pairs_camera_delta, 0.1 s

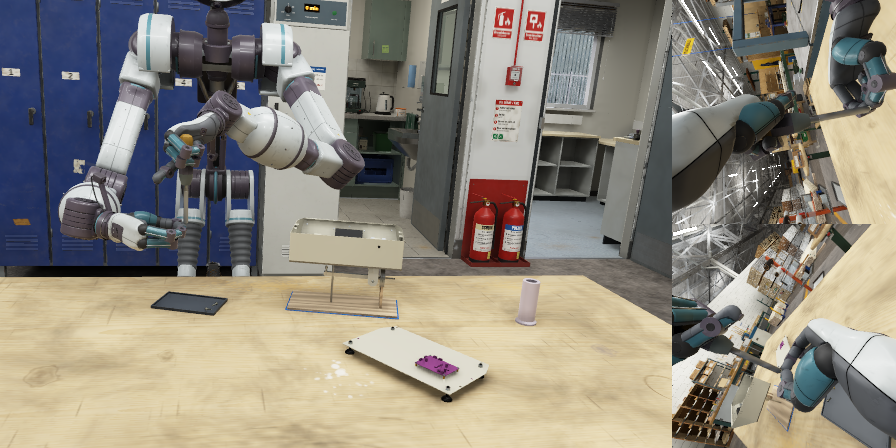R -330 13 1330, 94 0 33, 30 38 -87, 0, tips 24 50 133, 28 65 135, 9 55 85. L -283 -115 1241, 44 62 -65, 81 4 58, 0, tips 85 -118 98, 31 -43 86, 7 -47 76. Base. Camera 532, 6 -97 -24

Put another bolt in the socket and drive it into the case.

R: position x=-1 y=-1 z=+1 thumb thumb_x=+0 thumb_y=+2 thumb_z=-1 index index_x=+1 index_y=-2 index_z=-1 middle middle_x=+0 middle_y=+0 middle_z=+0 | L: position x=+0 y=+0 z=+0 rotation rx=+0.2 ry=+0.0 rz=+0.1 thumb thumb_x=-2 thumb_y=+0 thumb_z=+1 index index_x=+1 index_y=+0 index_z=-5 middle middle_x=+0 middle_y=-3 middle_z=-4 | base forward=+0 left=+0 turn_left=+0.0
